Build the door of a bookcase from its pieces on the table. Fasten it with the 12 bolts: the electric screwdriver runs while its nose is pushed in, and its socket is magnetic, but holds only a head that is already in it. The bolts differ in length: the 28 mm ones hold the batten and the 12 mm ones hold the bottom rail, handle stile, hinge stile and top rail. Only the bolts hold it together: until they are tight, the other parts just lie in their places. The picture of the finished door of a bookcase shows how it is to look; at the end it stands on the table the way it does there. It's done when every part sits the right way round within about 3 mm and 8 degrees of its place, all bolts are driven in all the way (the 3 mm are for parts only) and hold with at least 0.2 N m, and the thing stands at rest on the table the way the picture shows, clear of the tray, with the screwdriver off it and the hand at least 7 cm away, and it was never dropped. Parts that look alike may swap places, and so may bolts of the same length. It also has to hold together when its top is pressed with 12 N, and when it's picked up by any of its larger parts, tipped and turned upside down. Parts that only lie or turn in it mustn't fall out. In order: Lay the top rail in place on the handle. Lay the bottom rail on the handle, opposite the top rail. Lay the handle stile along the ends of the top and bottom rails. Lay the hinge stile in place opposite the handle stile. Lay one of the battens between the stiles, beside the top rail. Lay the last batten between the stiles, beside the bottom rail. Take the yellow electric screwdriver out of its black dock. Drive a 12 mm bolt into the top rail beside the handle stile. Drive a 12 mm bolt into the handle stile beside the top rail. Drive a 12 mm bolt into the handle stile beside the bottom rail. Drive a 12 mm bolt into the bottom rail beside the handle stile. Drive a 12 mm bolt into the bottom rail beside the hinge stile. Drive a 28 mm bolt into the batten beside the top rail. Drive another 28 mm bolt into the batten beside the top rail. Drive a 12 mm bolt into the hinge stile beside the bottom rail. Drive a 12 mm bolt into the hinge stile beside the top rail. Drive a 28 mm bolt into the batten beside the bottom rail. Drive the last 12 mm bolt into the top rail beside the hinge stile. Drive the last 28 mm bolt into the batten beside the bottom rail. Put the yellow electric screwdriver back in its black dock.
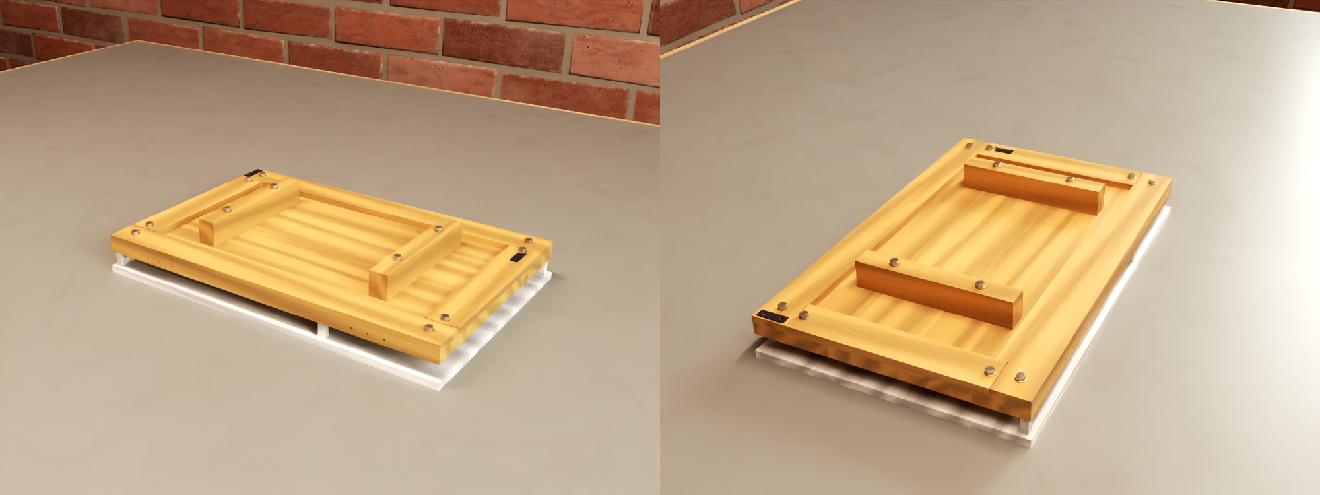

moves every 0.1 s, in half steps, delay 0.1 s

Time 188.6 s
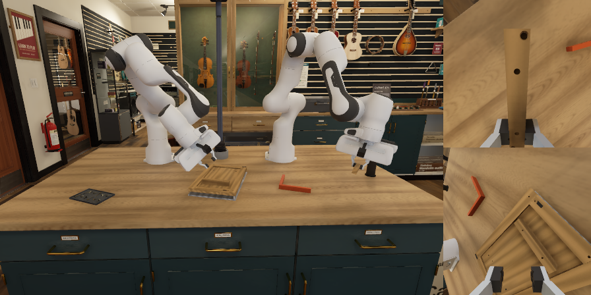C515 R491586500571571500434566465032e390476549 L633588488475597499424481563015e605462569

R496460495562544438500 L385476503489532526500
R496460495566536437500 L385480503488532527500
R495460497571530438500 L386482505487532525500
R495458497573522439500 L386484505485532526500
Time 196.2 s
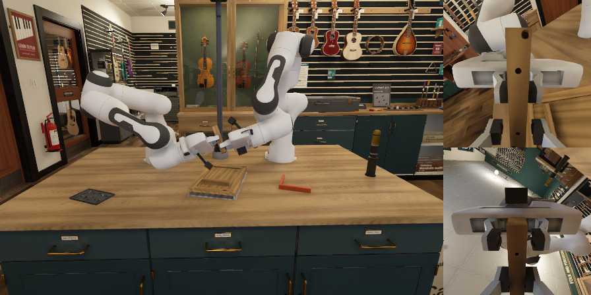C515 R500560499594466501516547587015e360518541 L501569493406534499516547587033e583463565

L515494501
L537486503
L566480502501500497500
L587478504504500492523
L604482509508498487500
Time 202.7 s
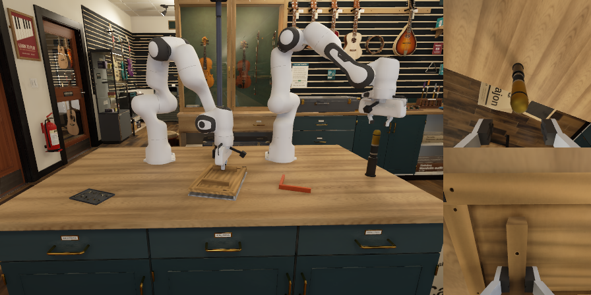C515 R505608539500600500474500403015e442467569 L685555537500600500459500591056e597453601

R500508500
R500506500
hold
hold
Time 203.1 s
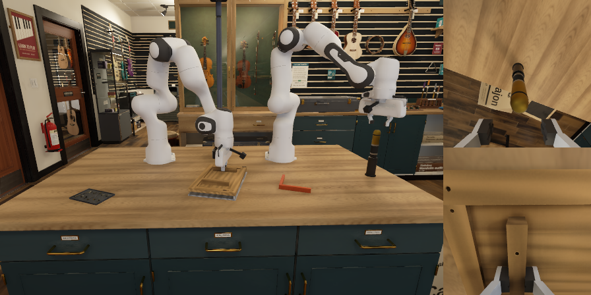C515 R505609539500600500474500403015e443468569 L685555537500600500459500591056e597453601

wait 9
R500500500
hold
R500500500500500500515
R500500500500500500510
hold
hold
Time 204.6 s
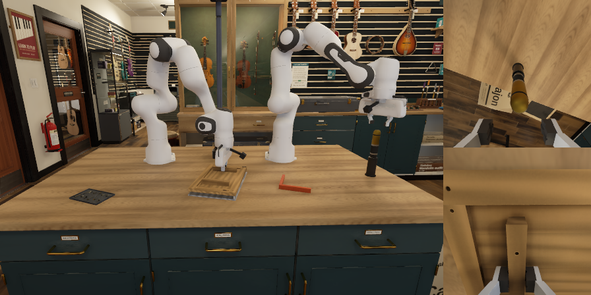C515 R505609539500600500474500403025e443468569 L685555537500600500459500591056e597453601

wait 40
R500498500
R498482501
R496462499500498500500
R479450492500492500500
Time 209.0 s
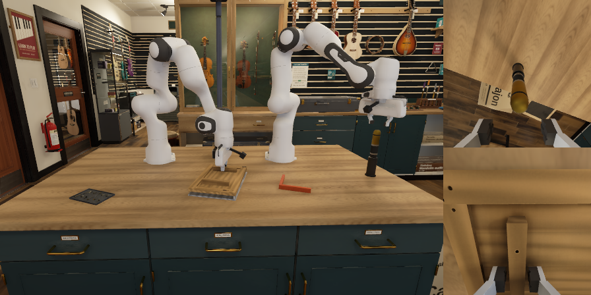C515 R504606539500600500475500403025e441465571 L685555537500600500459500591056e597453601

R457452484501486502484
R431462476501480502500
R413474469502474499500
R399486465502470499500
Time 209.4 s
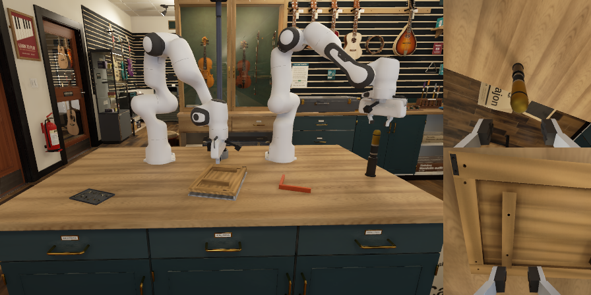C515 R491597534500600500490500401008e431459579 L685555537500600500459500591056e597453601

R397492466500468500500
R397496466501470502500
R396500464501470502500
R394500464501470502500
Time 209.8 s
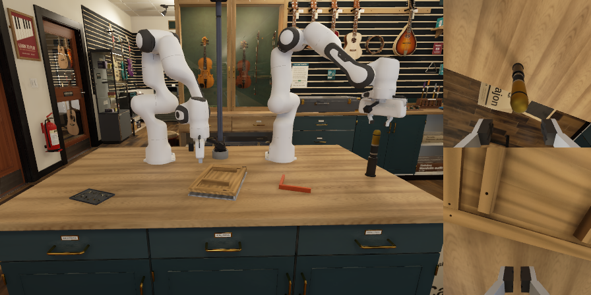C515 R469596527500600500514500401008e424456583 L685555537500600500459500591056e597453601

R392496465500470500500
R394494464498470501500
R396498464499470503500
R397500466501470502500
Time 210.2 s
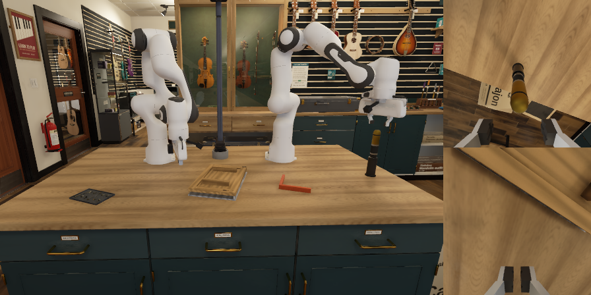C515 R447595519500600500537500407008e419455585 L685555537500600500459500591056e597453601

R395502466501470502500
R395500466499470503500
R394498464498472501500
R394498462500470500500
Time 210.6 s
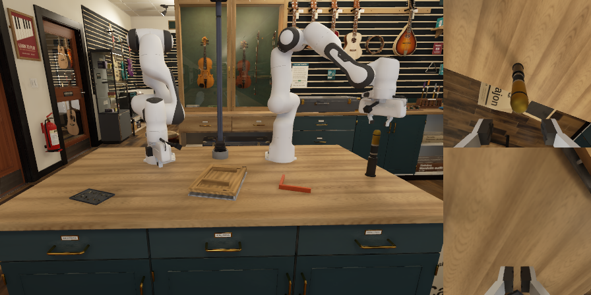C515 R424595512501600500557499418008e414455583 L685555537500600500459500591056e597453601

R394502462501470502500
R396504464501470502500
R397508467501470502500
R397512467498470501500
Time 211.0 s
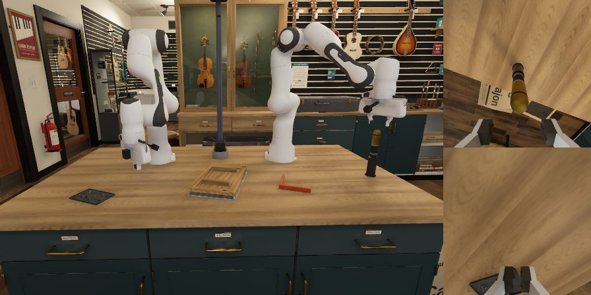C515 R405595505501600501573500432008e408457577 L685555537500600500459500591056e597453601

R397516467498470501500
R402520468501472502500
R411524470501474502500
R427526475498478501500
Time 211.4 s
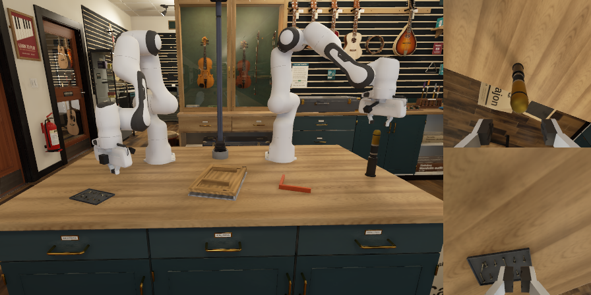C515 R384599499501600501587500450008e401461568 L685555537500600500459500591056e597453601

R442522483498484501500
R463516489499490503500
R479510492499494503500
R492504496
